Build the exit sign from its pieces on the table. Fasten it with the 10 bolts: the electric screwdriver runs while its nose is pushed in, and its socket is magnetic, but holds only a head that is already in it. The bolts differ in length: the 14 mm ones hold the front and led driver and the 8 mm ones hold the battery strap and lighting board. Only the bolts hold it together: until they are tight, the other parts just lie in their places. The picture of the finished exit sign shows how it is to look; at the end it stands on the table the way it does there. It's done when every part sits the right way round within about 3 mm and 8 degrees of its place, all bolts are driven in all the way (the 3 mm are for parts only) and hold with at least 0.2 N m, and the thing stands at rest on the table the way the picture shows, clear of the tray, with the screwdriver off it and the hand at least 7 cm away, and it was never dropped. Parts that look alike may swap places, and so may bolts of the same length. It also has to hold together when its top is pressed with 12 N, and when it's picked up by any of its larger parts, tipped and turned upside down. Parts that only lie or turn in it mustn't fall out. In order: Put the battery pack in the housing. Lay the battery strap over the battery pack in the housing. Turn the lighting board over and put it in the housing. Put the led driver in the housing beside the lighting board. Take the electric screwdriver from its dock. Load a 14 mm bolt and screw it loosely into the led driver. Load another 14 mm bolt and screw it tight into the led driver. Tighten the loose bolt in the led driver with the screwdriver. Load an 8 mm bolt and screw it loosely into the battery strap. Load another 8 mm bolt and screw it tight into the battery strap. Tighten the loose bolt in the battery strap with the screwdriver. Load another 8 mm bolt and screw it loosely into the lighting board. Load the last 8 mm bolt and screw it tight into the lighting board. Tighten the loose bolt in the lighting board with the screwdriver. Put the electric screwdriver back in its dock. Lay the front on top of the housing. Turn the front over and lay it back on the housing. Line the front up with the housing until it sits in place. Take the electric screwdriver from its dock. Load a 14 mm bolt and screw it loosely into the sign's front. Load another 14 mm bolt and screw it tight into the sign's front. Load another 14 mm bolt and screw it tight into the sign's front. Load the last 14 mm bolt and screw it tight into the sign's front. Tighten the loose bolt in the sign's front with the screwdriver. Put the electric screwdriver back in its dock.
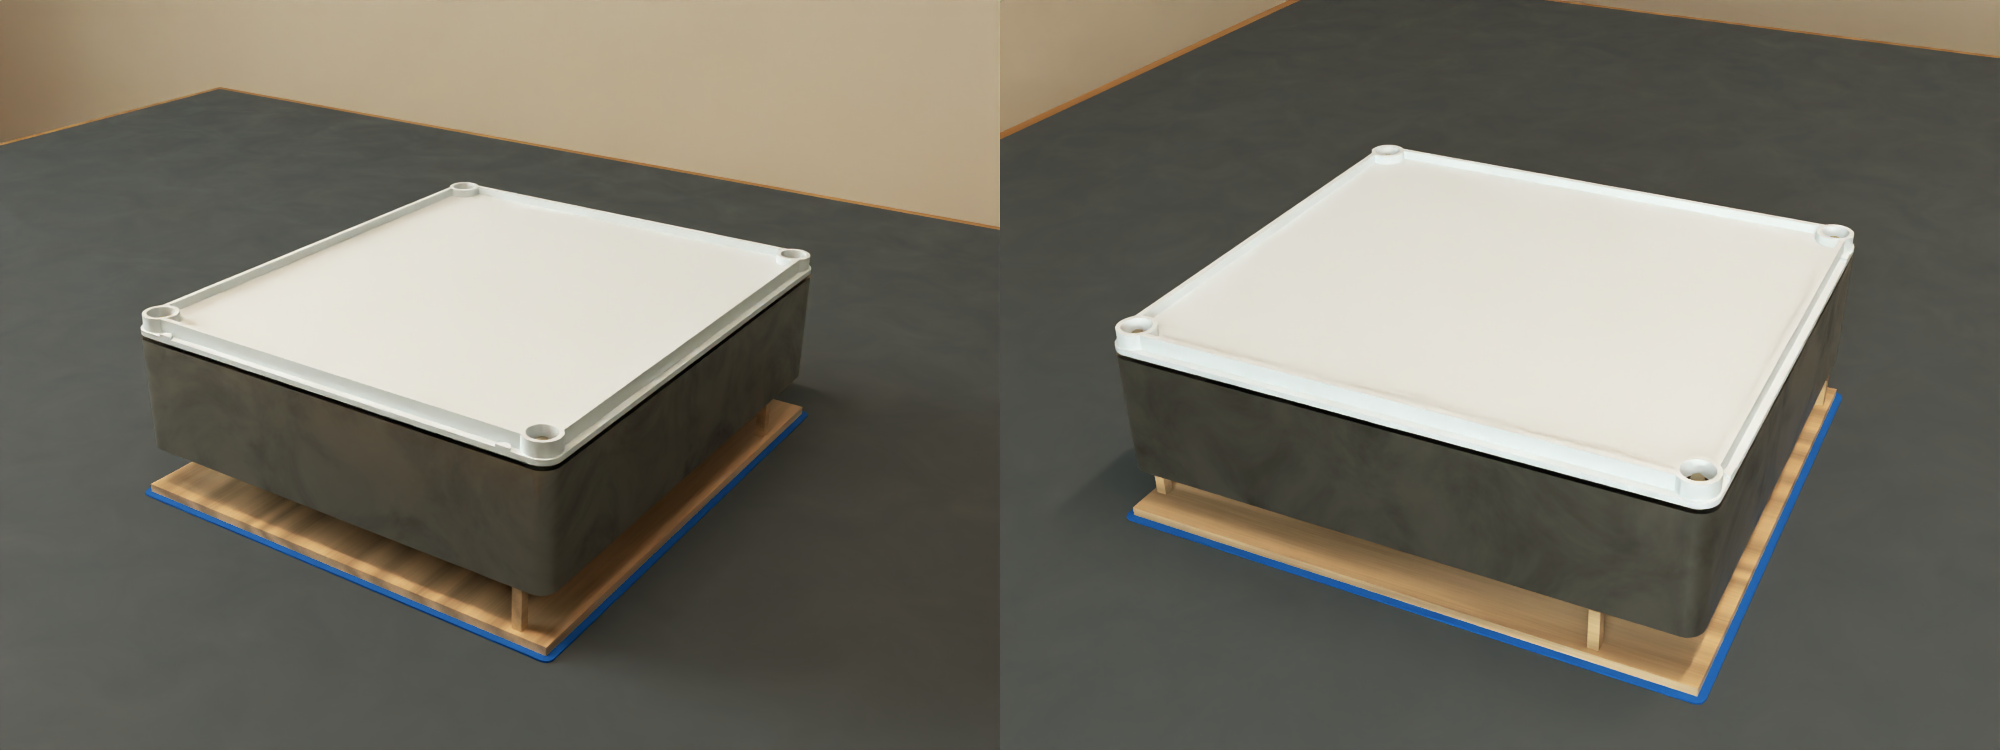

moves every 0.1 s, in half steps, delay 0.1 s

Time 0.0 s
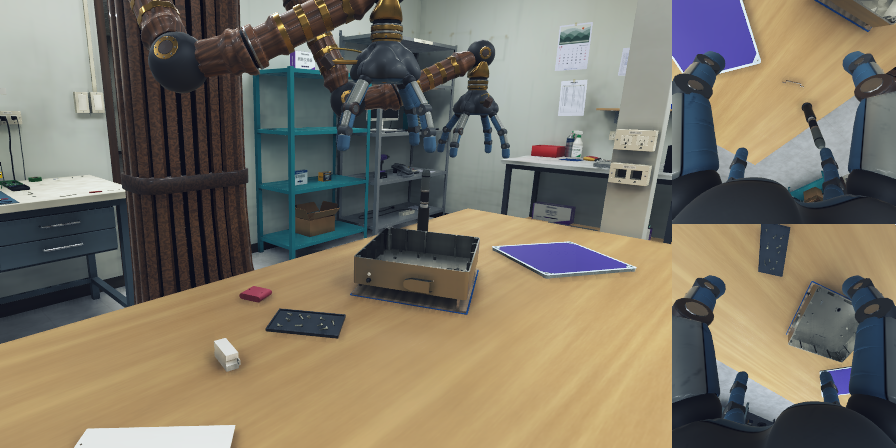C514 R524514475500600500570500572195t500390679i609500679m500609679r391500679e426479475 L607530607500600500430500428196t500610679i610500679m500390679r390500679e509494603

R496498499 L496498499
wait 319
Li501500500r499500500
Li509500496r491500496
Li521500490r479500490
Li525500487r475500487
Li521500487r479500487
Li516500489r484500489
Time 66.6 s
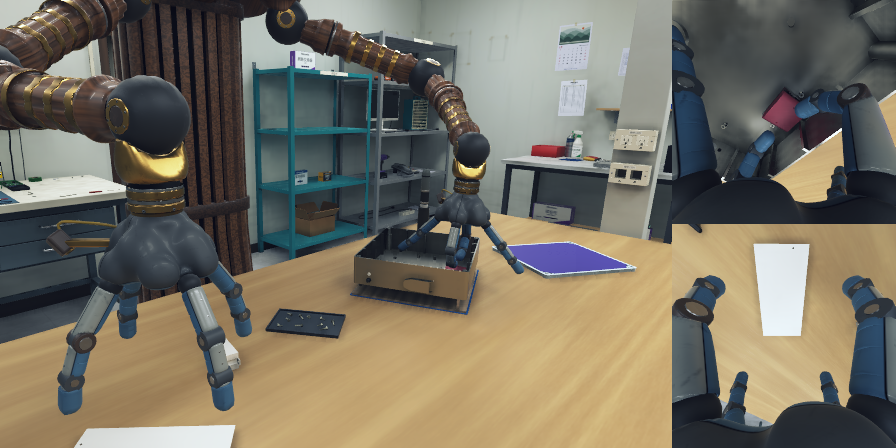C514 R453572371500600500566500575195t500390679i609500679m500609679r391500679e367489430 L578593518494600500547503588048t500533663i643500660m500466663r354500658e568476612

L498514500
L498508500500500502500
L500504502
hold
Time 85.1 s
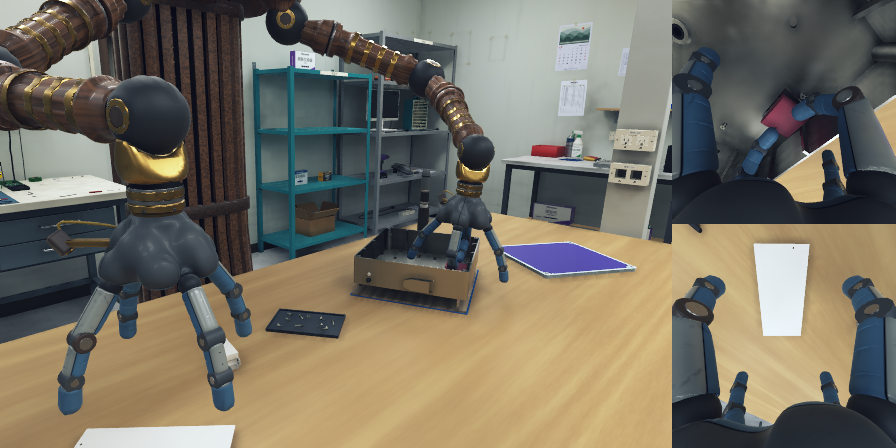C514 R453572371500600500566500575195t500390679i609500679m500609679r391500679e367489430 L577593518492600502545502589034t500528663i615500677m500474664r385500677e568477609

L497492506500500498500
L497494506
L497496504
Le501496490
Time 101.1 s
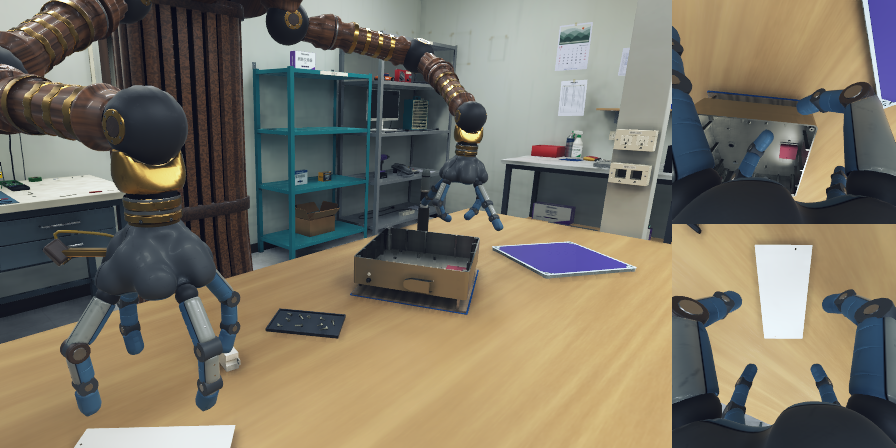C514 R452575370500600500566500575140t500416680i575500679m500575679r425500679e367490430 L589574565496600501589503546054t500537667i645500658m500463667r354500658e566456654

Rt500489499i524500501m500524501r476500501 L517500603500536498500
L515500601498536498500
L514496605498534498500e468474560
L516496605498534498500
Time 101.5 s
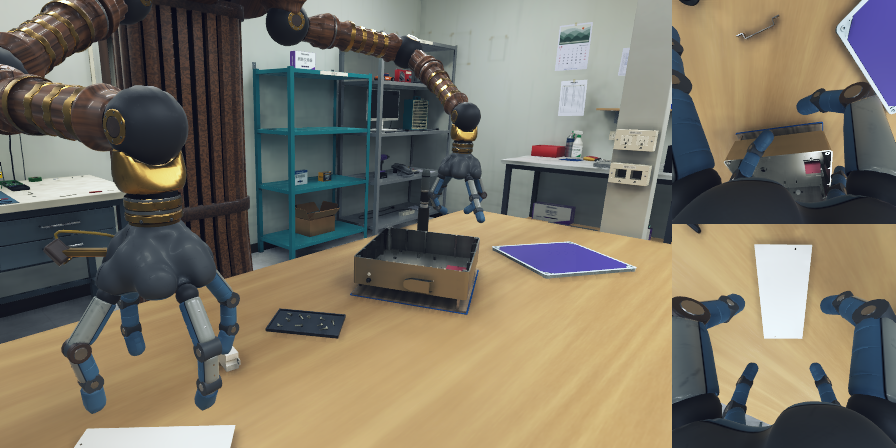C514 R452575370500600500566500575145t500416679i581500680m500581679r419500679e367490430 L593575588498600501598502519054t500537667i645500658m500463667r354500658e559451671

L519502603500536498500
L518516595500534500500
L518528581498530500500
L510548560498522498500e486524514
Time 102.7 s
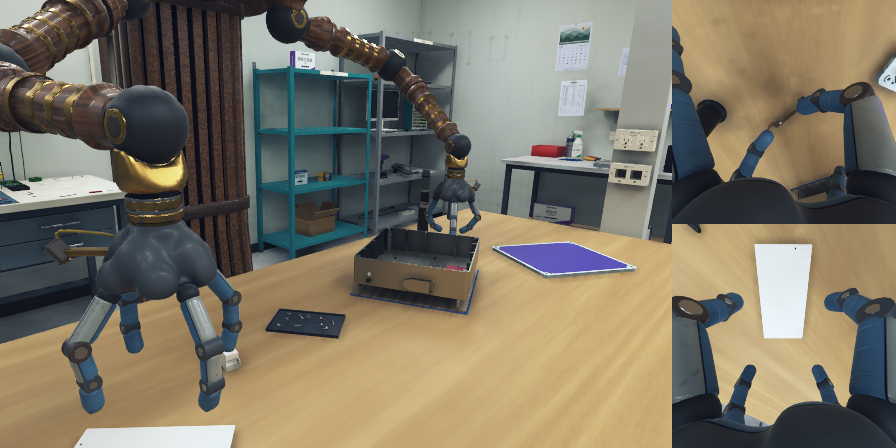C514 R452575370500600500566500575149t500415679i584500679m500584679r416500679e368489430 L599599620499600500598501480054t500537667i645500658m500463667r354500658e549462683

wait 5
Lm500499501
L496500499t500503505m500495506
L496502499
L494504497t500502503
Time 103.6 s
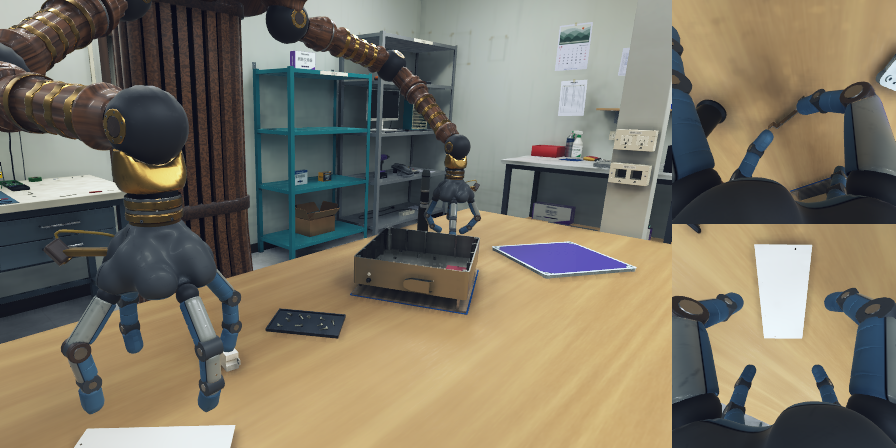C514 R452575370500600500566500575149t500415679i584500679m500584679r416500679e368489430 L599599620500600500598500480057t500538668i645500658m500462669r354500658e549462683

L493508495502500500500
L493510495
L496508497
L498504500t500502501
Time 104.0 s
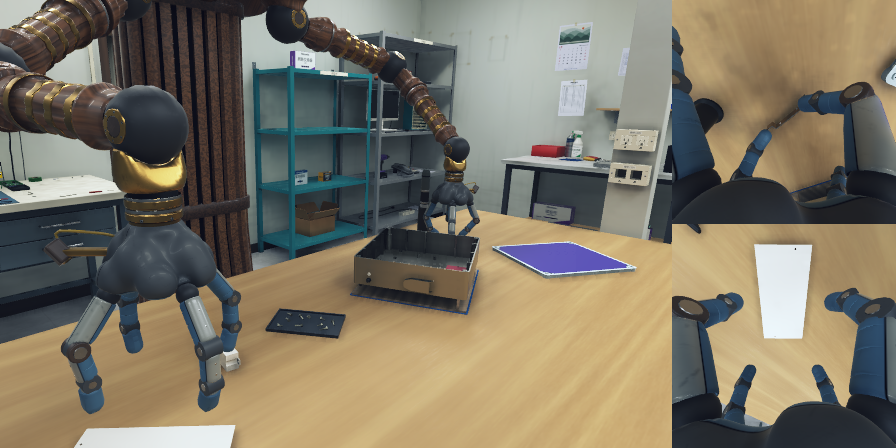C514 R452575370500600500566500575149t500415679i584500679m500584679r416500679e368489430 L598601619499600501598501480062t500540672i645500658m500458673r354500658e549463682

L496502501
hold
L497500504
L499500506
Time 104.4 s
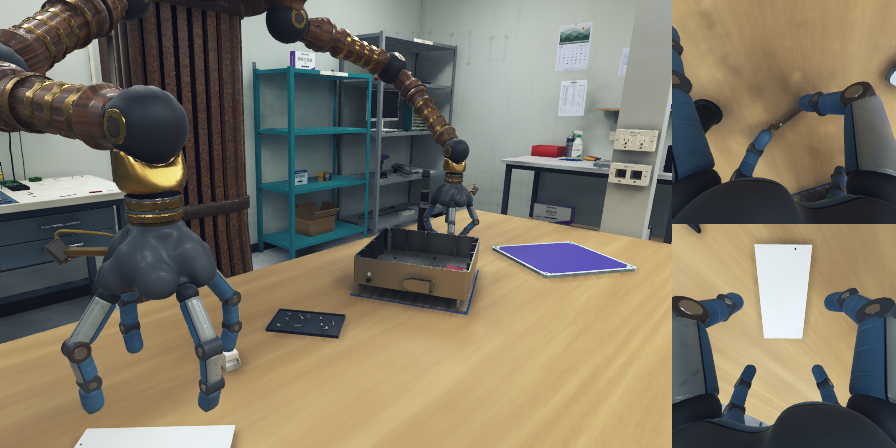C514 R452575370500600500566500575149t500415679i584500679m500584679r416500679e368489430 L598602619499600501598501480063t500541672i645500658m500458673r354500658e549464682

L501502508
L501502510t500500501
L499504508
L499500506
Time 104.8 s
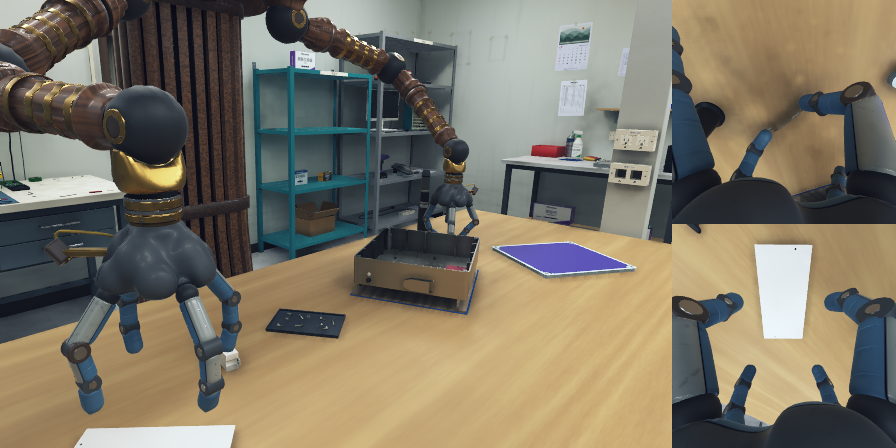C514 R452575370500600500566500575149t500415679i584500679m500584679r416500679e368489430 L598603620499600501598501480064t500541673i645500658m500458673r354500658e548464682

L497494504t500499498m500501498
L498488500t500495494m500504496
L499482496t500493497i498500502m500510496r501500501
L499482496t500486493i495500505m500520490r505500504
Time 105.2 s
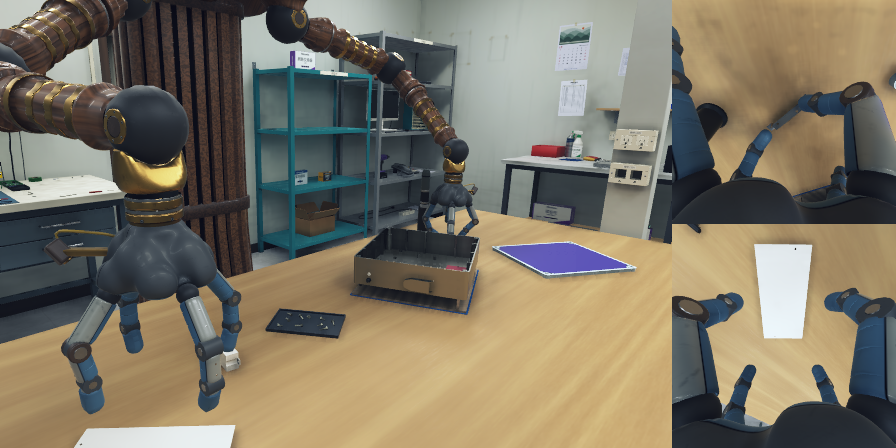C514 R452575370500600500566500575149t500415679i584500679m500584679r416500679e368489430 L598602621499600500598501480060t500539671i645500658m500460671r354500658e548464683

L498486498t500484492i492500506m500525487r509500507
Lt500489493i492500506m500516490r508500507
L498496500t500509501i505500496m500488501r495500495
Lt500514505m500480508r492500493
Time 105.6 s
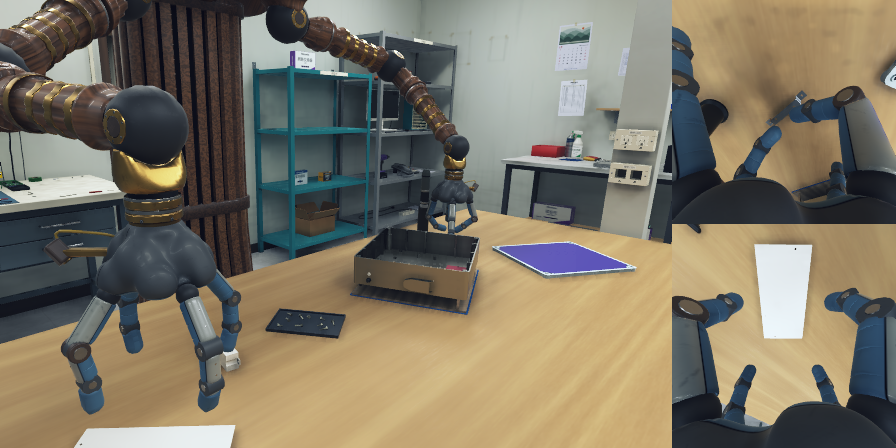C514 R452575370500600500566500575149t500415679i584500679m500584679r416500679e368489430 L598599620499600501598501480019t500522662i638500664m500483659r362500664e548462683

hold
hold
hold
Lm500499500
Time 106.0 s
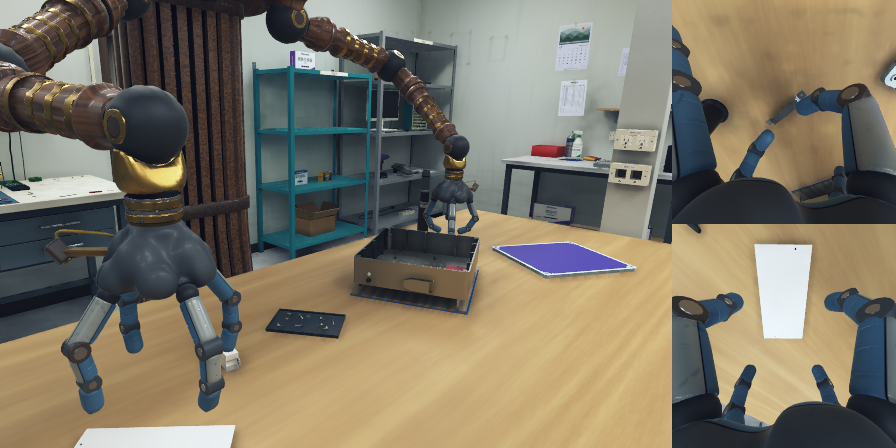C514 R452575370500600500566500575149t500415679i584500679m500584679r416500679e368489430 L598599620499600501598501480052t500536667i645500659m500464667r355500658e548462683

hold
hold
L498502502
L498510502
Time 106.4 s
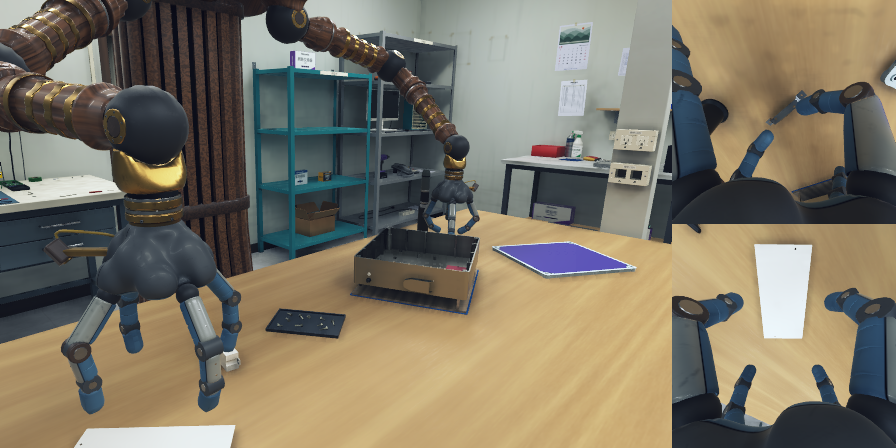C514 R452575370500600500566500575149t500415679i584500679m500584679r416500679e368489430 L598599620499600501598501480053t500536667i645500659m500464667r354500657e548462683

L498518500
L498522500
L500518502
L500514502498500498500
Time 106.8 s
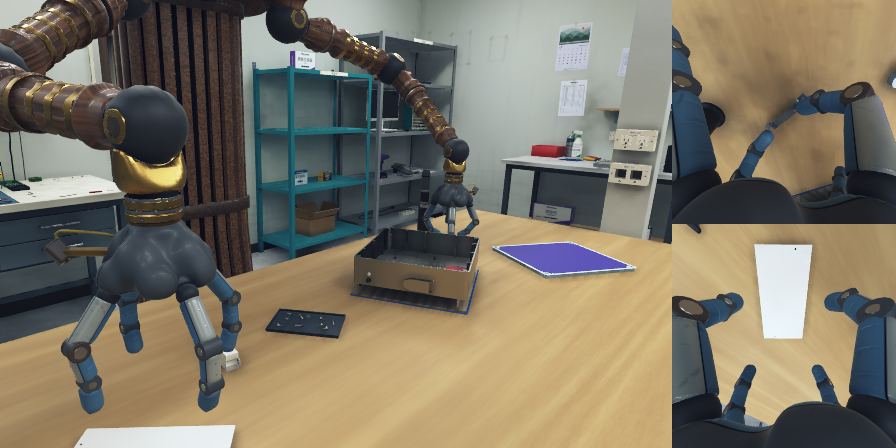C514 R452575370500600500566500575149t500415679i584500679m500584679r416500679e368489430 L598603620499600501598501480053t500536667i645500659m500463667r354500657e548465682

L498508500
hold
L498500500500500500500
Lt500499499m500501499
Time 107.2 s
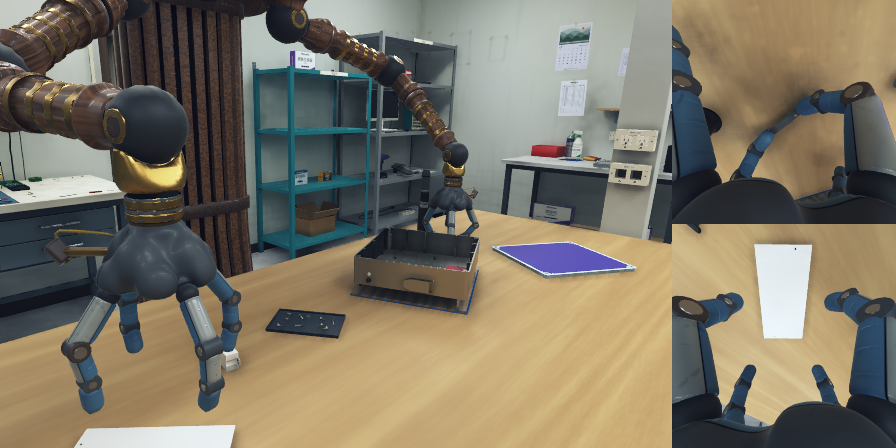C514 R452575370500600500566500575149t500415679i584500679m500584679r416500679e368489430 L598605620500600500598500480054t500536667i645500659m500463667r354500657e548467682

L498500500t500497498i499500500m500505498r502500502
Lt500496498i496500503m500506498r506500505
Li495500504m500506498r508500506
Li497500502r508500506
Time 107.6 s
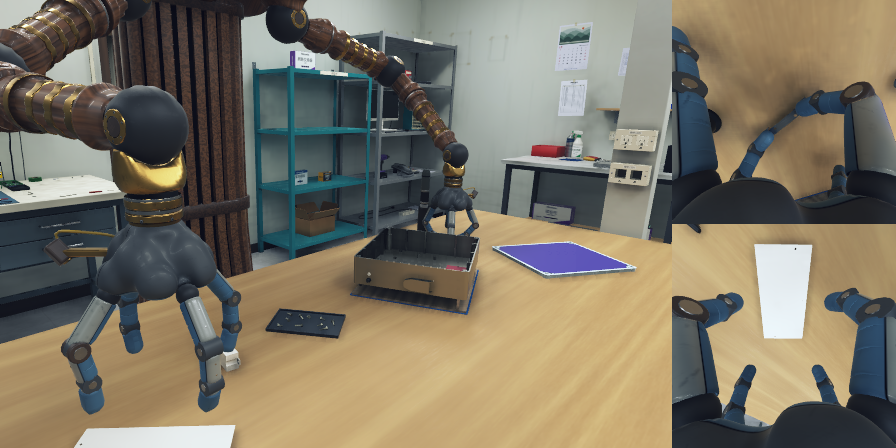C514 R452575370500600500566500575149t500415679i584500679m500584679r416500679e368489430 L598605620500600500598500480051t500535665i639500664m500464666r358500660e548467682

Li499500500r508500506
Li501500499
Li503500498r506500504
Lr506500504
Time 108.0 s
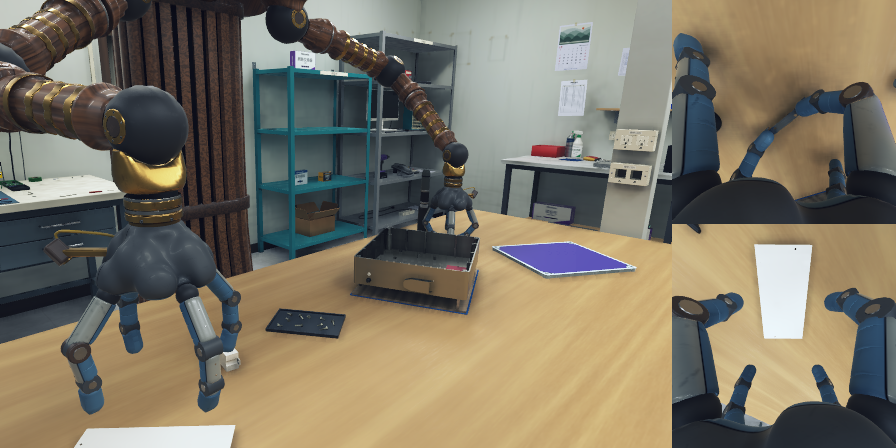C514 R452575370500600500566500575149t500415679i584500679m500584679r416500679e368489430 L598605620500600500598500480051t500535666i632500669m500464666r366500667e548467682

Lr506500504
hold
hold
L498496500
L498490500
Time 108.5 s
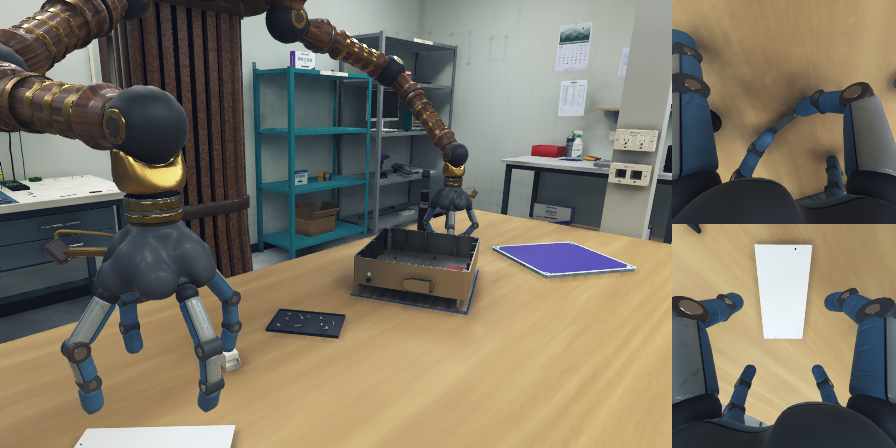C514 R452575370500600500566500575149t500415679i584500679m500584679r416500679e368489430 L598605620500600500598500480051t500535666i636500666m500464666r373500671e548467682

L500484500t500497498i499500500m500506497
L500474498t500496498i498500501r503500501e508480497
L498472500t500495497i497500502m500507496r506500503
L496476501i492500505r507500504
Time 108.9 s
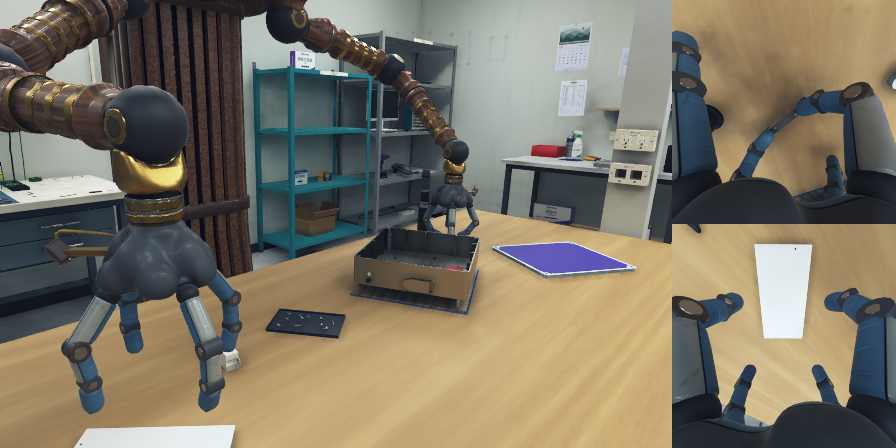C514 R452575370500600500566500575149t500415679i584500679m500584679r416500679e368489430 L598602620500600500598500480051t500535666i634500667m500465666r374500672e548464683

L496484501i492500505r506500504
Li492500505r505500503
Li493500504r504500502
hold
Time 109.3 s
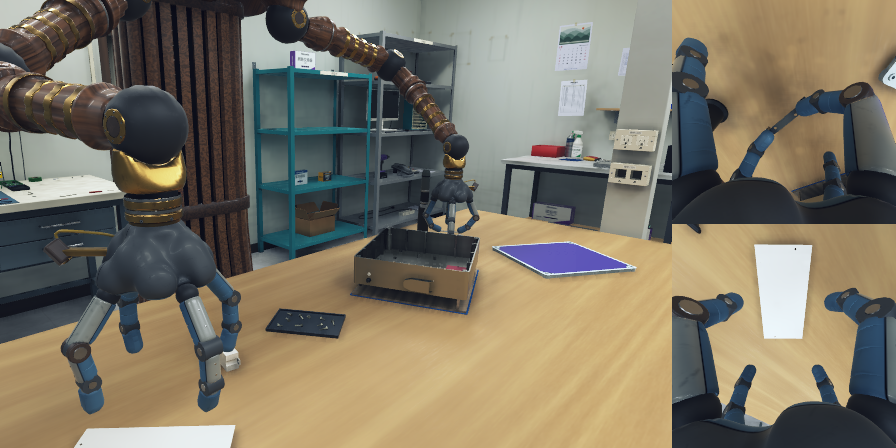C514 R452575370500600500566500575149t500415679i584500679m500584679r416500679e368489430 L598599620500600500598500480051t500535666i626500672m500465666r381500676e548461684

hold
Li497500501r501500500
hold
Li497500501r501500500
Li496500501
hold
L498490500i498500501
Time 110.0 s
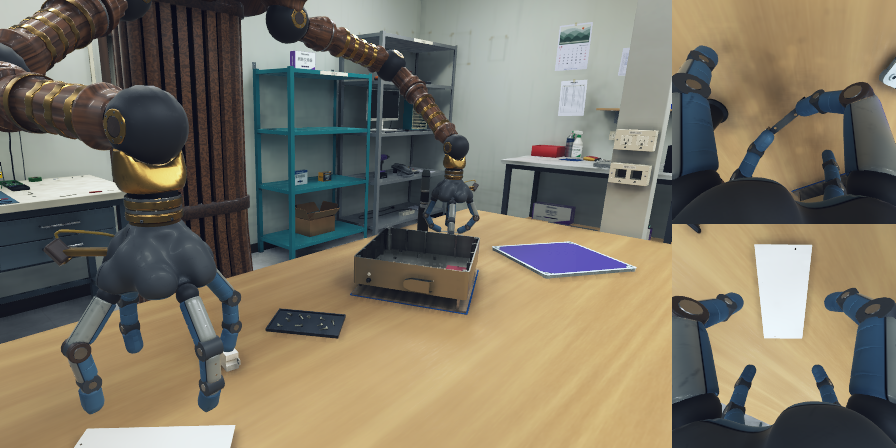C514 R452575370500600500566500575149t500415679i584500679m500584679r416500679e368489430 L598599620500600500598500480051t500535666i616500676m500465666r385500677e548461684

L498478500
L498458502
L496436499
L497422490500496500500
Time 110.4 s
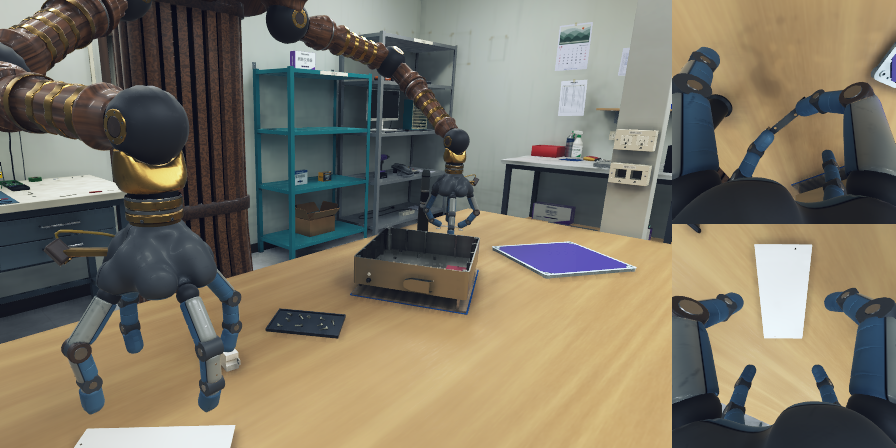C514 R452575370500600500566500575149t500415679i584500679m500584679r416500679e368489430 L598593620500600500598500480051t500535666i616500677m500465666r385500677e548458685

L495418475500490500500e510450499
L488432452500482502500
L479452427500474502500
L478472410500466500500
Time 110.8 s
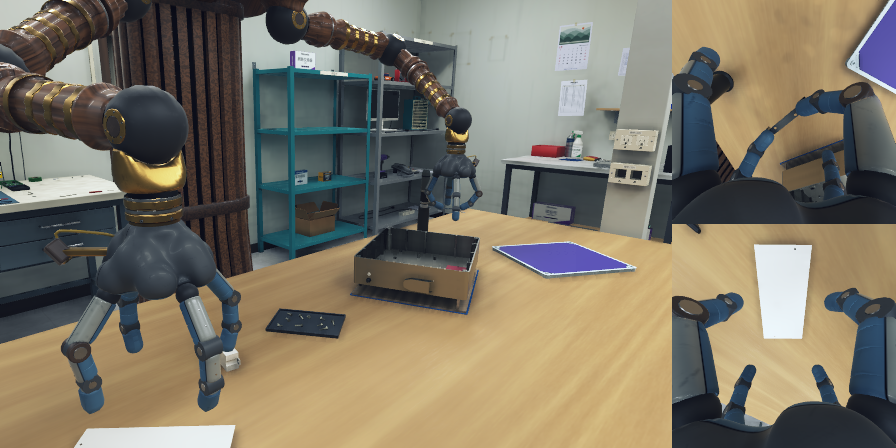C514 R452575370500600500566500575149t500415679i584500679m500584679r416500679e368489430 L596577612500600500600500490051t500535666i616500677m500465666r385500677e549448686

L478486404500462500500e538514444
L479496402500462502500
L481500399500462502500
L479502398500462500500
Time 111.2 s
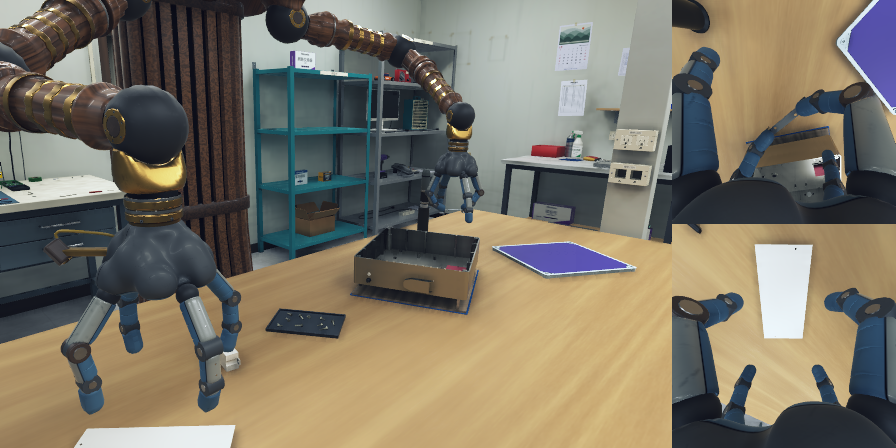C514 R452575370500600500566500575149t500415679i584500679m500584679r416500679e368489430 L592574591499600500598501519051t500535666i616500677m500465666r385500677e556450676

L479500396500462500500e534532426
L477500398500462500500m499507496
L477498398500462498500
L477500400498460498500e525530421
